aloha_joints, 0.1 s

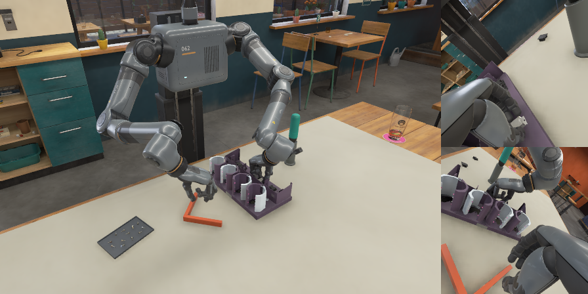R joints 15 40 -8 101 72 -83 -49, 540 -261 113, 0 0 -100, 34 94 0, 23, tips 17 27 123, 25 66 125, 6 66 125, -13 40 67. L joints 63 18 -73 61 97 -99 -128, 498 35 34, 1 0 -100, 100 -4 1, 18, tips 17 -31 123, 25 -66 125, 6 -65 124, -14 -43 56. Torso joints 680. Base. Camera 1193 -603 731, -72 47 -51, 55 84 -1
[1.099, 0.312, -1.266, 1.072, 1.695, -1.732, -2.234, 0.19, 0.017, -0.031, 0.123, 0.025, -0.066, 0.125, 0.006, -0.065, 0.124, -0.014, -0.043, 0.056, 0.259, 0.697, -0.137, 1.763, 1.257, -1.450, -0.858, 0.24, 0.017, 0.027, 0.123, 0.025, 0.066, 0.125, 0.006, 0.066, 0.125, -0.013, 0.040, 0.067, 0.680, 0.000, 0.000, 0.000]

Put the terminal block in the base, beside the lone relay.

[1.097, 0.317, -1.265, 1.083, 1.696, -1.731, -2.228, 0.21, 0.017, -0.032, 0.123, 0.026, -0.070, 0.125, 0.006, -0.065, 0.124, -0.013, -0.043, 0.056, 0.260, 0.697, -0.137, 1.763, 1.257, -1.450, -0.857, 0.24, 0.017, 0.027, 0.123, 0.025, 0.067, 0.125, 0.006, 0.066, 0.125, -0.013, 0.041, 0.067, 0.680, 0.000, 0.000, 0.000]
